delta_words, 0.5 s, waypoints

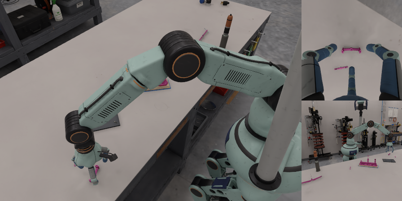R -213 774 391, -1 100 0, -69 -1 -73, 83, tips 0 -50 147, 42 25 147, -43 25 147. Base. Camera 836, 0 73 69, 100 1 0

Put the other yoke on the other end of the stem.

R left 6 down 6 away 2 tipaway 0 open 1t500500500i501500500m499500500 B500501500
